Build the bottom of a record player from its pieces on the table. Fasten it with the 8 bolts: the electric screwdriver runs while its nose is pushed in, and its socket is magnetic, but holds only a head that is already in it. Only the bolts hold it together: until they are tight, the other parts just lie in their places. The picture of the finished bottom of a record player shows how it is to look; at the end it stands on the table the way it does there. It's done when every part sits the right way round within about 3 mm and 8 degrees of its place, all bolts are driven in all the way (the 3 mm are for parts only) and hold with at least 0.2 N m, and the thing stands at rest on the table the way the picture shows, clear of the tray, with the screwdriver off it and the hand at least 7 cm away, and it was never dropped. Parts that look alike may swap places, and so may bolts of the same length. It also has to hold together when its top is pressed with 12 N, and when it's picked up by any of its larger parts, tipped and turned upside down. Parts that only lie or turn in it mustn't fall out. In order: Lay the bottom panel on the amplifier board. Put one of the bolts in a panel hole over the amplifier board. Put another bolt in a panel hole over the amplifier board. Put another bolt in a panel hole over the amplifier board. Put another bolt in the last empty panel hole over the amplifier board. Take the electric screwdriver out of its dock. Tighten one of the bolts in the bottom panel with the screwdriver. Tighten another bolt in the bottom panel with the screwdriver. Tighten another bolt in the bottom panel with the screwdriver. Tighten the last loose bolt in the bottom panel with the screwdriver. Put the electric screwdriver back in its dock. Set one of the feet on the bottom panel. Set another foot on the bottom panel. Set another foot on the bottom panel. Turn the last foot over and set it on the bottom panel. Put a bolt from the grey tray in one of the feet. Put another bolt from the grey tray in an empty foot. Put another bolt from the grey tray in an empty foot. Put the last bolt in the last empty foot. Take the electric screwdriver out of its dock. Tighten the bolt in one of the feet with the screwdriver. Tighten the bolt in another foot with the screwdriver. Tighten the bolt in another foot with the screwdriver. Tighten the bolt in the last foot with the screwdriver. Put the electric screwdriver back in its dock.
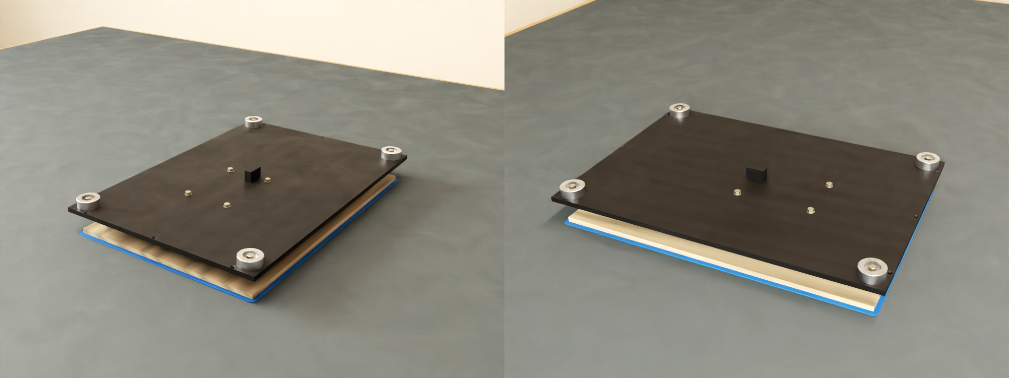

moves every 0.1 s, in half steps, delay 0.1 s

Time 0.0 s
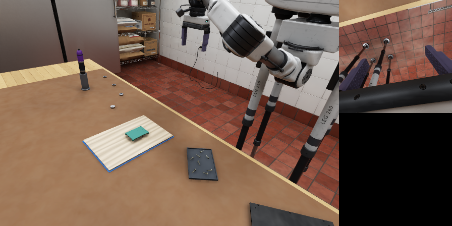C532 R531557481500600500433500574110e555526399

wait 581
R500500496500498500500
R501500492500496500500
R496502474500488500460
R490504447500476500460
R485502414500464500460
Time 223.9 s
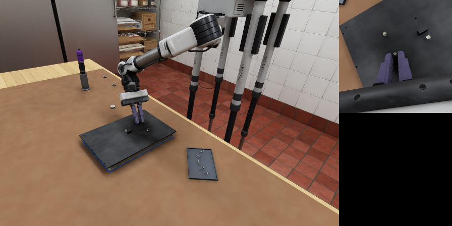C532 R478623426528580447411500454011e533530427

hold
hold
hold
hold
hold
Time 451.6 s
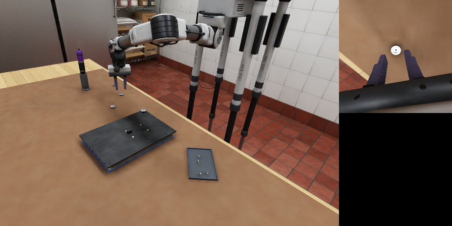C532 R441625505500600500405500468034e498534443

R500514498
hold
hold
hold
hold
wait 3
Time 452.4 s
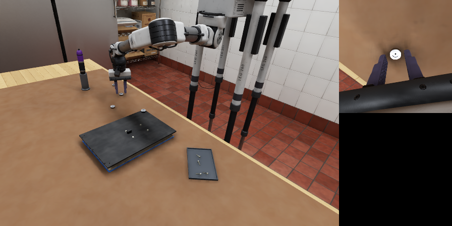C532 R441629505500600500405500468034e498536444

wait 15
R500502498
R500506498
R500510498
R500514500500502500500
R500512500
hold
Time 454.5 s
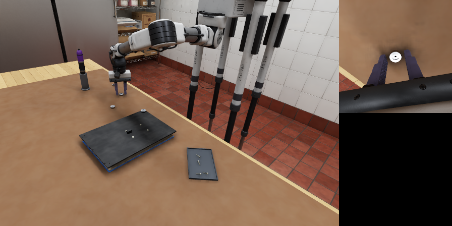C532 R441632505500600500405500469034e497537443

hold
R502500500500500500483
hold
hold
hold
hold
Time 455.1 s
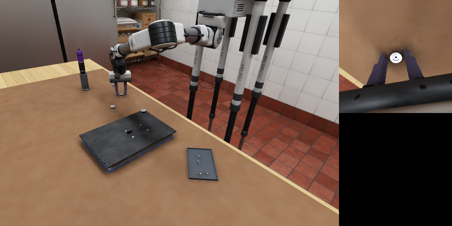C532 R442632505500600500405500469033e497538443

hold
hold
R498496500500500500492
R498490500
R498486500
R502486500
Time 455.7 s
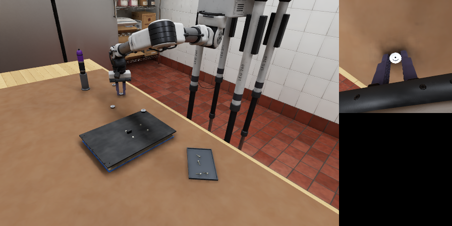C532 R441631505500600500405500469022e497537443

R502490500
hold
hold
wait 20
R500498498
R499490492
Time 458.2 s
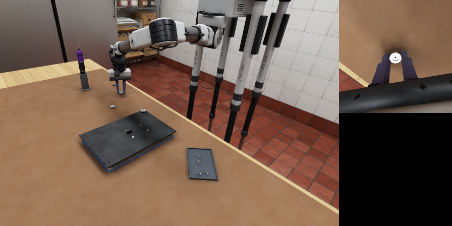C532 R442629505500600500405500469022e498536443

R498478482
R493460461
R491446439
R487442417
R486454405
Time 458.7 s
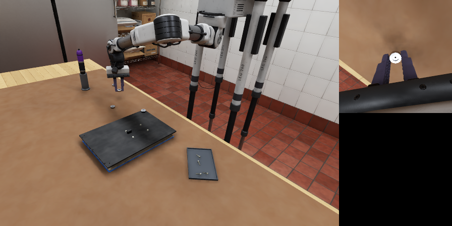C532 R440622497500600500405500469022e503531440

R485472396
R485488394
R485496394
R485498394
R485498394
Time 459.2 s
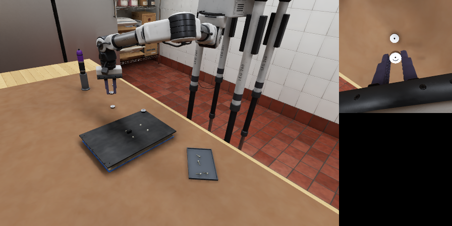C532 R437615471500600501405500469022e515530434

R483498394498500502500
R483500392
R485500392
R487500393
R485498394
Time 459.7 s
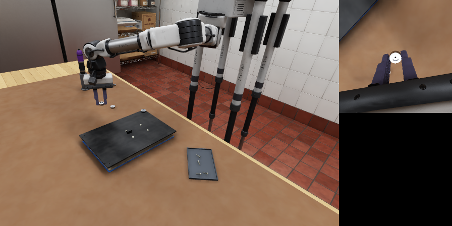C532 R433614443499600500405499469022e520533431

R485496394
R485498394
R484500398
R484504408
R486510427
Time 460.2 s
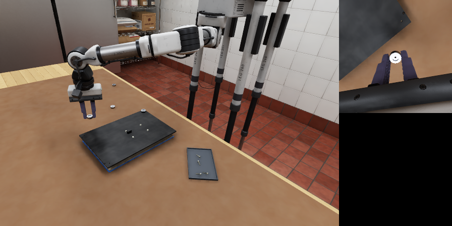C532 R430614415499600500405499469022e518539431

R493520445
R495534469
R495542488
R496536498
R498522500
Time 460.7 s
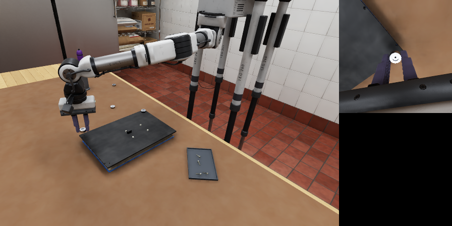C532 R427621403499600500405499469022e512546433

hold
hold
R500500500
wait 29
R502502500
R504504500
R504506500
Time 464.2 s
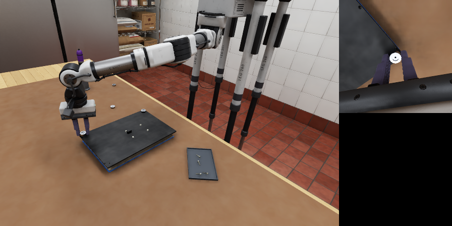C532 R427624403499600500405499469022e511547433

R502506498
hold
hold
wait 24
R500500502
hold
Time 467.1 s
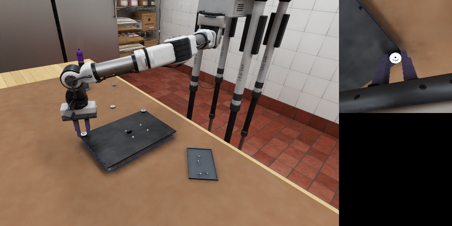C532 R428625403499600500405499469022e512548433

hold
R500502500
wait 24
R500502500500500500515
R500502500500500500508
hold
hold
hold
hold
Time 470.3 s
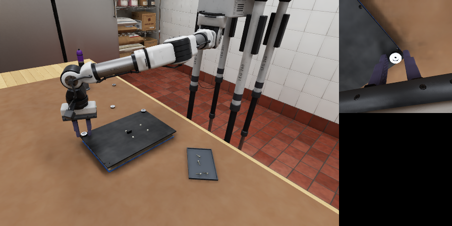C532 R428625403499600500405499469030e512548433

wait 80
R500494500
R498486500500500500504
R499470512
R500454530
R502454554
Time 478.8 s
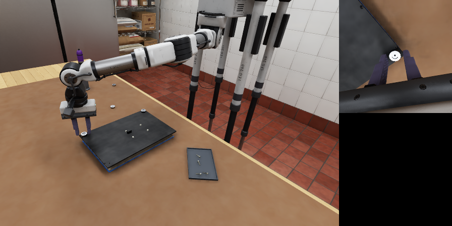C532 R428622404499600500405499469030e512546433

R500468576
R500486594
R497496606
R497502608
R495502606
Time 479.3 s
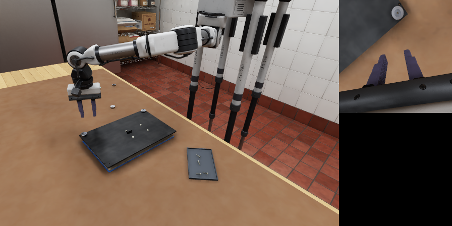C532 R427615424499600499405499469034e516538432

R497502606
R497500606
R499498606
R499496606
R499494606e470482522
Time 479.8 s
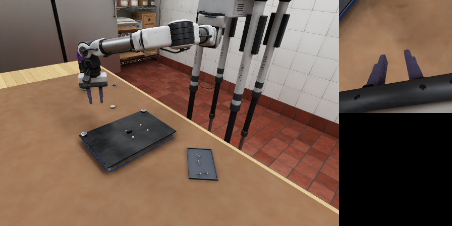C532 R426615452499600499405499469034e513534434

R501496604
R501496604
R499496604502500498500
R497496606
R497498608
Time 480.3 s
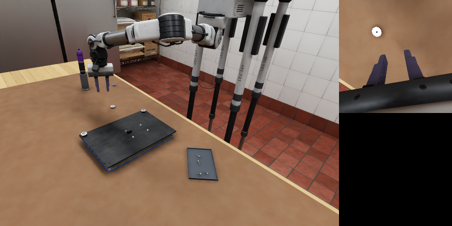C532 R426614479499600499405499469034e504531440

R497498608
R499498606
R499500606
R499502606
R501506604
